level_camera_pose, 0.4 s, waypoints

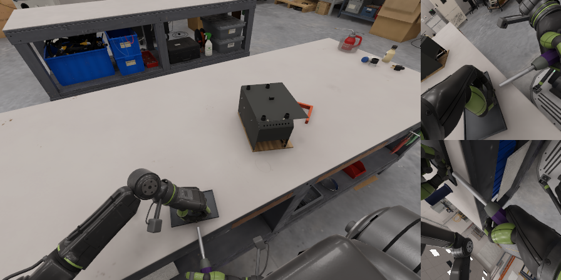R -63 568 72, -91 -40 -10, -41 90 17, 0, tips 35 64 103, 20 39 66, 5 37 67, -9 32 64, -23 35 63. L -44 604 243, 7 99 -11, -97 4 -22, 0, tips 18 -42 105, 19 -53 107, 7 -44 65, -10 -43 57, -22 -41 52. Base. Head -26 46. Camera 607, 0 72 69, 100 0 0
R484642268409460490459590517000t500500500i500500500m500500500r500500500l500500500 L489651311507599489403504478000t500500500i500500500m500500500r500500500l500500500 B500500500 E500500

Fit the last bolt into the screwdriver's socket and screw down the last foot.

Rt499501500i500508491m499509491r499511488l501504482 L489651310507599489403504478000t500498500i501502498m500500501l500500501 E501500
